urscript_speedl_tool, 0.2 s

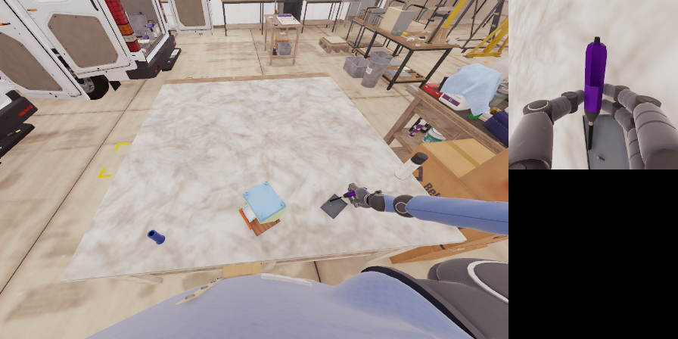R 582 894 519, 9 78 62, 36 56 -75, 23, tips 0 -24 176, 15 22 178, -15 22 178. Base. Head -4 51. Camera 953, 0 78 62, 100 1 0

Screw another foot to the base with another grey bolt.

speedl(in_tool([-0.009, -0.037, 0.022, 0.11, -0.20, -0.28]), a=5)
rq_move(240)
set_thumb([0.000, 0.000, 0.000])
set_index([0.000, 0.000, 0.000])
set_middle([0.000, 0.000, 0.000])
set_base([0.000, 0.000, 0.00])
set_head([0.00, 0.00])
